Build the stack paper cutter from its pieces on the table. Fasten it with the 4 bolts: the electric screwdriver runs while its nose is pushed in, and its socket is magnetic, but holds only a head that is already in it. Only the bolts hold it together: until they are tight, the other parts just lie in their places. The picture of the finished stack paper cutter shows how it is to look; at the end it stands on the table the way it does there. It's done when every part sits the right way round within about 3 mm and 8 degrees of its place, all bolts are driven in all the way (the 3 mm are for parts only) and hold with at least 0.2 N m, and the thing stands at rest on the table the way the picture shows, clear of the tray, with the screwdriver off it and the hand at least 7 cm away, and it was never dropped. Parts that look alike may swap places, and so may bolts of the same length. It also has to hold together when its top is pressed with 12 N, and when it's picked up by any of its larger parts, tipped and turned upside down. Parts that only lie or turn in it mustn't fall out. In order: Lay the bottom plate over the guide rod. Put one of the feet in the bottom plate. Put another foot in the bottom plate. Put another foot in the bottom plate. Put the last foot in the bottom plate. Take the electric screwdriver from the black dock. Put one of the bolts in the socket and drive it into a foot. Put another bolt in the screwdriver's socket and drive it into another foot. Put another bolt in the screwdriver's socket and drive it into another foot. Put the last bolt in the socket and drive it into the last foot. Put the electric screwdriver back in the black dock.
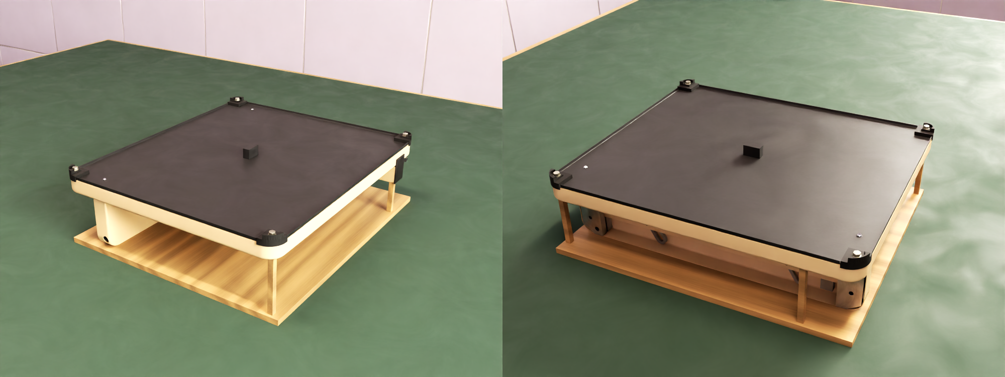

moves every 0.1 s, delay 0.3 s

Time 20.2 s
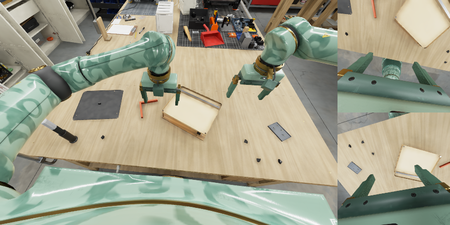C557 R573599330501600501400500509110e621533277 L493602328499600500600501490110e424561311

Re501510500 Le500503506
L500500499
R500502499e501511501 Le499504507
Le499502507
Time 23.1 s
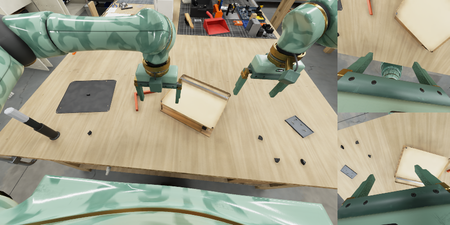C557 R572589321501600500400501509110e623535272 L492593320499600499600501490110e421537313

R500530499e508533508 L500530500e500518516
R500526499e509529508 L500526499e500514515
R499521499e509524508 L500521499e500509514
R499515499501500500500e508519508 L500515499e500504512
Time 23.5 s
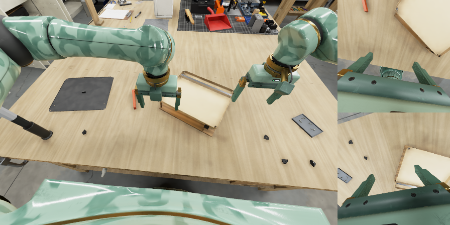C557 R572594318501600500400501509110e624540269 L492598316499600499600501490110e420536312

R500509499e507513506 L499509499501500500500e501499509
Re506505504 Le501494506
hold
hold
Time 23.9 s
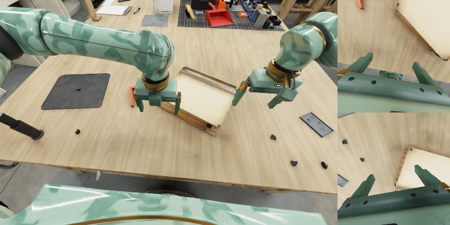C557 R571592313501600501400501509110e626538267 L492596312499600500600501490110e420528310

hold
hold
hold
hold
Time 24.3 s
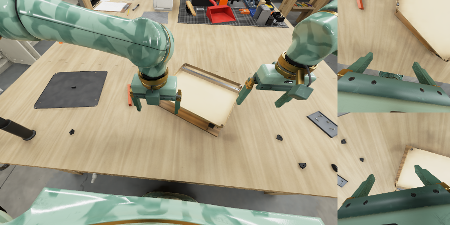C557 R571587311501600501400501509110e626533265 L491591310499600501600501490110e420522309

hold
hold
hold
hold
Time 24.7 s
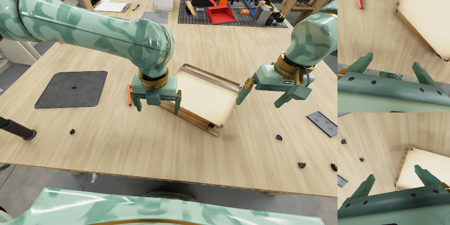C557 R571587311501600501400501509110e626533265 L491591310499600500600501490110e420522309

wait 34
B500501495
B498503482
B497506466
B496509451
B495512439
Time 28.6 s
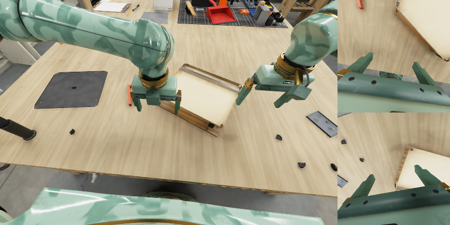C557 R571587311501600501400501509110e626533263 L491591310499600500600501490110e421522309

B494513432
B494513431
L500499499 B495512436
B496510445
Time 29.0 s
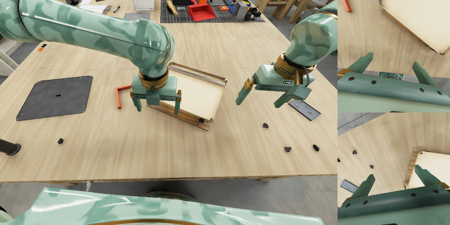C557 R571587311501600501400501509110e627533261 L491591310499600500600501490110e422522310

B497507458
B498504476
hold
hold
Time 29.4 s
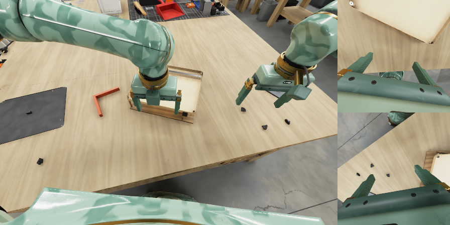C557 R571587311501600501400500509110e626533263 L491591310499600500600501490110e421522310

hold
hold
hold
hold
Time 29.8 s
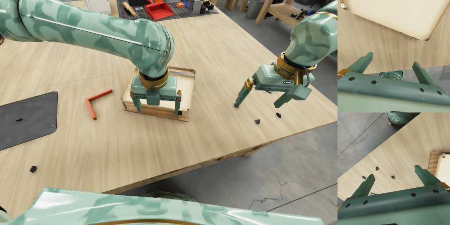C557 R571587311501600501400501509110e626533265 L491591310499600500600501490110e421522309

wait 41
L499500500500500500460
L494500500500498500460
L488501500500495500460
L477502501500491500460
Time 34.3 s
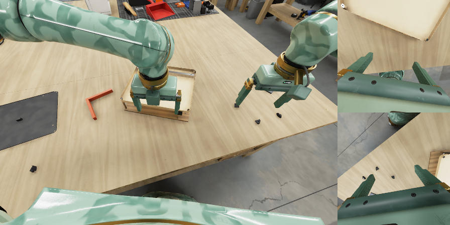C557 R571587311501600501400501509110e626533265 L491591310499600500600501490110e420522309

L467503502500488500462
L457504503500484500500
L450505504500482500500
L446506503500480500500
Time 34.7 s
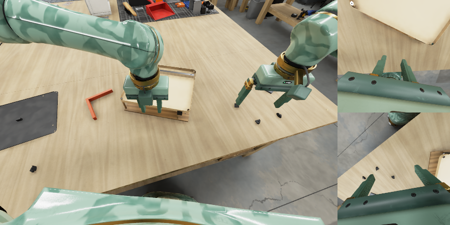C557 R571587311501600501400500509110e626533265 L482592310499600500600501502032e412522306

L446505503500480501500
L446504504500480501500
L448504505500481501500
L448504506500480501500
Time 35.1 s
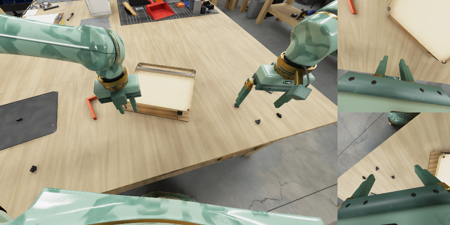C557 R571587311501600501400500509110e626533265 L461594312500600500595500530032e392524295

L447504506500480501500
L446505505500480501500
L446505504500481500500
L445505504500481500500
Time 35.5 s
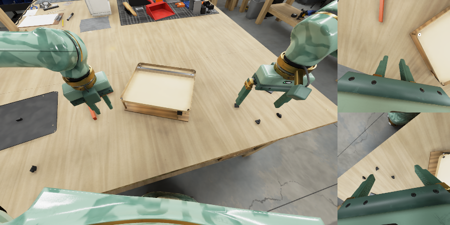C557 R571587311501600501400500509110e626533265 L439596314500600500583500556032e376528280

L445504504500480501500
L445504504500480501500
L447503504500480501500
L447504504500480501500
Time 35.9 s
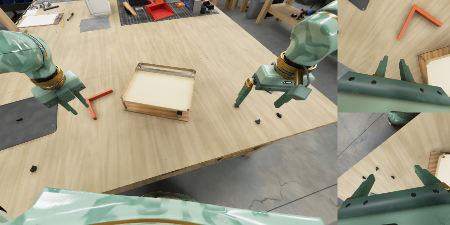C557 R571587311501600501400500509110e626533265 L416598316500600500564500577032e367533263

L448505504500481501500
L447507505500481501500
L447507505500480501500
L447506505500480501500
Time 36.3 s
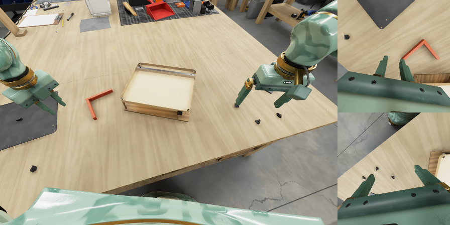C557 R571587311501600501400500509110e626533265 L394600318500600500540500592032e363537252

L447506504500480501500
L447505505500480501500
L446504506501481501500
L446504505501481501500
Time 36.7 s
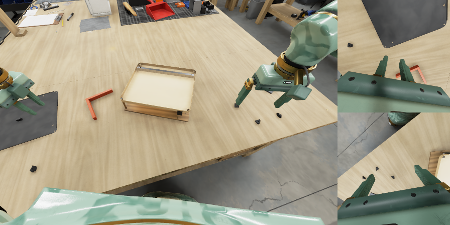C557 R571587311501600501400501509110e626533265 L372603320500600499512501599032e363539249

L446505504501480501500
L450506504500481501500
L454506504500483501500
L462507504500486501500e506496522
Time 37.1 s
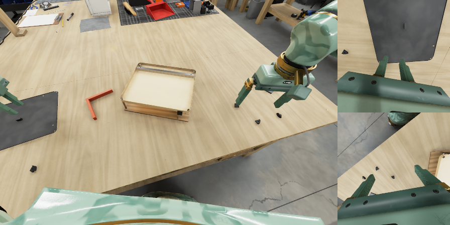C557 R571587311501600501400501509110e626533265 L349606321500600499483501599032e363538251

L472508503501490501500
L483507504501494501500
L493507502
L498504502
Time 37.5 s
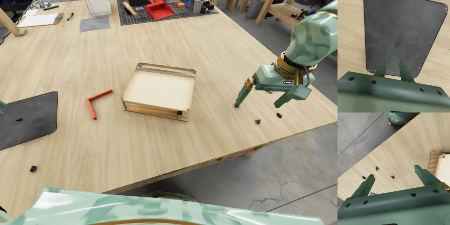C557 R571587311501600501400501509110e626533265 L333609322500600499463501593032e366537260

hold
hold
hold
hold
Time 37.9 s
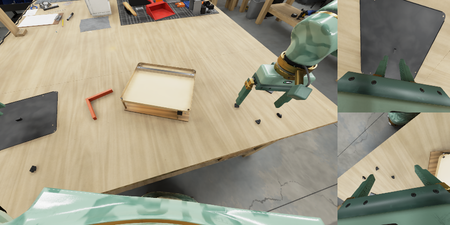C557 R571587311501600501400501509110e626533265 L331611323500600499461501592032e367538263

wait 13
L500502499
L500505500
L499512500500499500500
L499520501
L499525501
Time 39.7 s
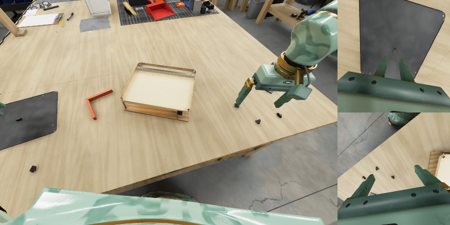C557 R571587311501600501400501509110e626533265 L331612323500600499461501592032e367538263

L499526501
L499524500
L499520500
L500514500
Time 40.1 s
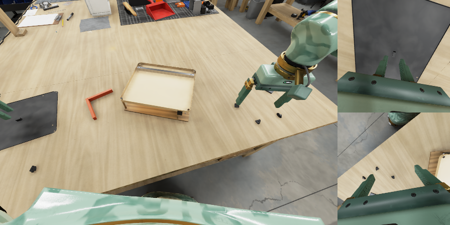C557 R571587311501600501400501509110e626533265 L331622324500600499460501592032e369542268

L500509500
L501506500
L500504500
L500502499
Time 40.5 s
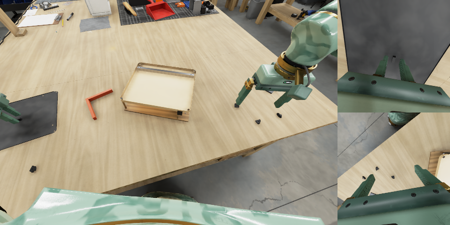C557 R571587311501600501400501509110e626533265 L331629324500600499460501592032e371545271

hold
L500500499
hold
L500500500501500500468
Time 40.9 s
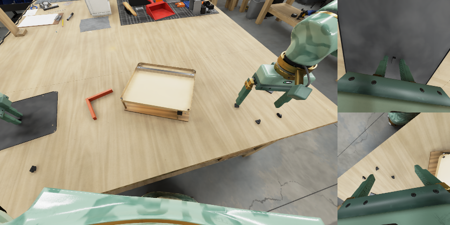C557 R571587311501600501400501509110e626533265 L331630324500600499460501592032e371546271

hold
L500499499500500500500
L500499500
hold
hold
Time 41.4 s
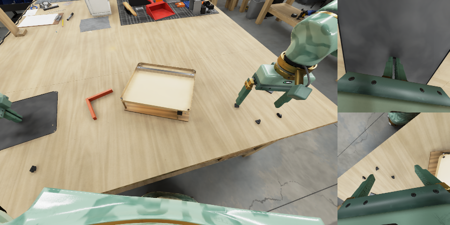C557 R571587311501600501400501509110e626533265 L331630324500600500460500592007e371546271

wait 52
L500496500
L500492500
L501484499
L501474499500501500500
L506467501501506500500
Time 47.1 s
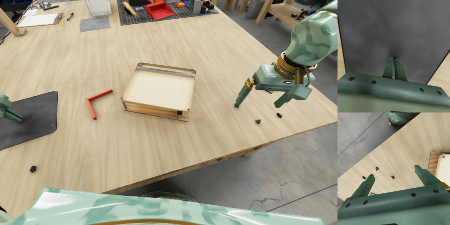C557 R571587311501600501400501509110e626533265 L331630324500600499460500592008e371545270

L512463503501512500500
L520461505500519499500
L528459507500525499500
L533458508500529500500
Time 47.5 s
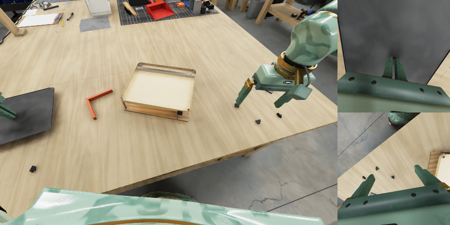C557 R571587311501600501400501509110e626533265 L332619324499600500466500594008e367540264

L535458507500531500500
L537461507500532499500
L540466509500532499500
L544475510500532499500
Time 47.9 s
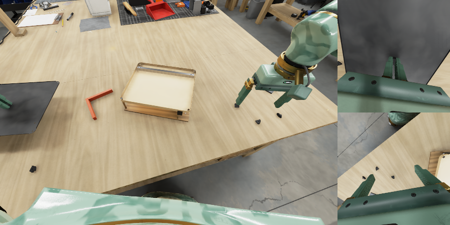C557 R571587311501600501400501509110e626533265 L344603327499600500503500600008e365536258

L547484512500532499500
L550492512500532499500
L552497512499532500500
L553498511500532500500e507493519
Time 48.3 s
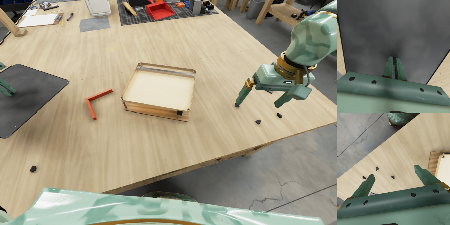C557 R571587311501600501400501509110e626533265 L360591331499600500548500588008e365535258

L553498511500531499500
L553497512500532499500
L552498512500532499500
L552498512500531500500
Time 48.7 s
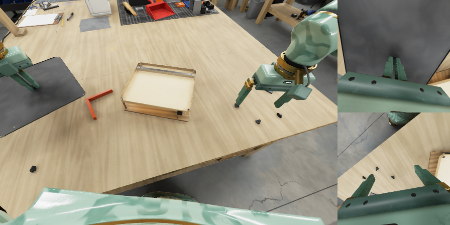C557 R571587311501600501400501509110e626533265 L382590336499600500582501557008e368533266

L552498511500531500500
L552497511500531499500e520494529
L553497511500531499500
L552497512500531500500
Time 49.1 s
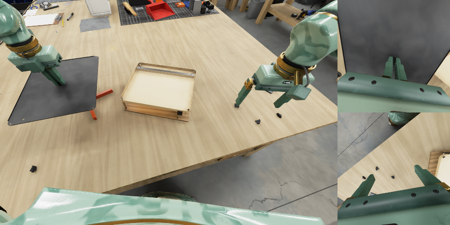C557 R571588311501600501400501509110e626533265 L404590341499600500599501513008e374531277

L552498512500531500500
L553498513500531499500
L554497513500532499500
L553497512501531500500
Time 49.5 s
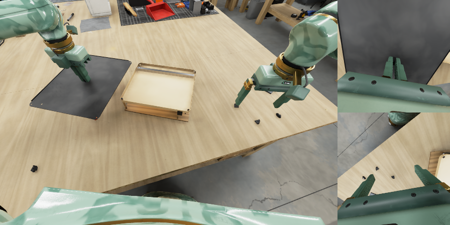C557 R571588312501600501400501509110e626533265 L426591347499600500594501467008e385531290

L552498512501531500500
L550501511500531500500
L550502510500531500500
L550505510501530499500e541507519
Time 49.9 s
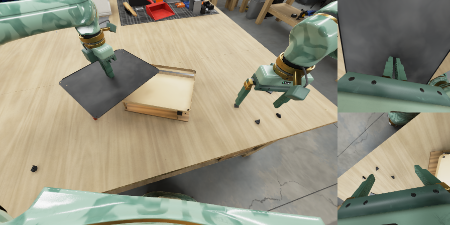C557 R571588312501600501400501509110e626533265 L448591352499600500569501427008e400532302

L550508511501530499500
L548512511501530500500
L546516511501529500500
L538518509500525500500
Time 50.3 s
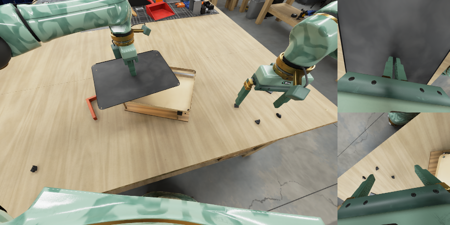C557 R571588311501600501400501509110e626533265 L469593356500600500529500404008e418536310

L530517507500520500500
L518512505501512500500
L509508503501505500500
hold
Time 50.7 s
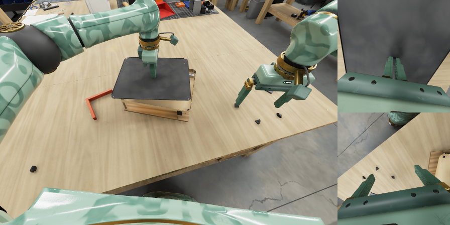C557 R571587311501600501400501509110e626533265 L487600360500600499488499401008e436543312

L500500500500500500500
hold
hold
hold
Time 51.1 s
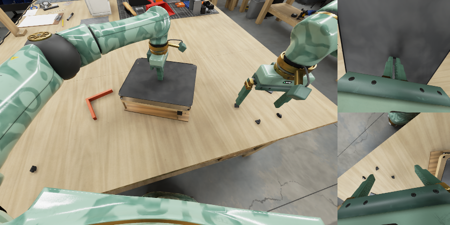C557 R571587311501600501400501509110e626533265 L491604362500600500480500402008e439545312

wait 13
L499499500
L499502500
L499506499499501500500
L499509499
L499509499499500500500
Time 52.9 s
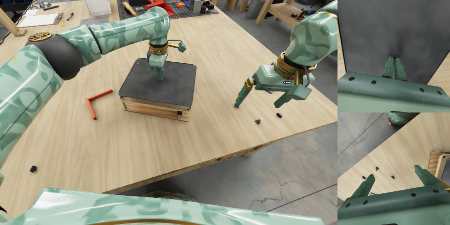C557 R571587311501600501400501509110e626533265 L491605362500600500480500402008e439545312

L500507499
L500503499
L500501499
hold
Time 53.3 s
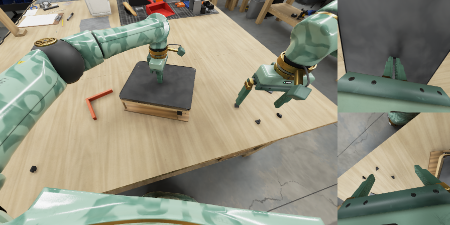C557 R571587311501600501400501509110e626533265 L491609362500600498479498402008e440548312

hold
L500499500
hold
L499499501
hold
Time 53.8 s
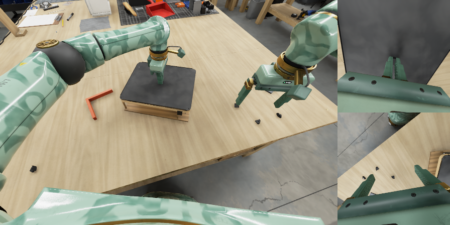C557 R571587311501600501400501509110e626533265 L491610362500600499479499402008e440548312

L498499500
hold
L498498497
hold
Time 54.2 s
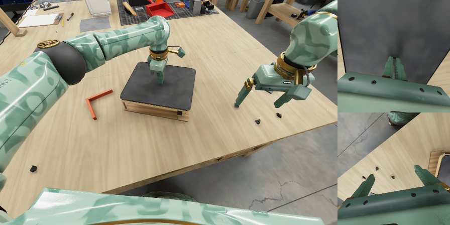C557 R571587311501600501400501509110e626533265 L491610362500600499479499402008e440548312

L501498497
L503498498
L503498500
L502498502
